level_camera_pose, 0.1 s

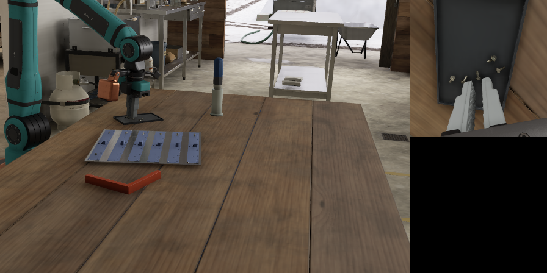R -235 473 1839, -8 99 7, 75 11 -65, 11. Base. Camera 502, 1 29 96, 100 -3 0
R441618710492599507575511435011 B500500500

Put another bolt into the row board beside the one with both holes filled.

R441619710492599507574511434010
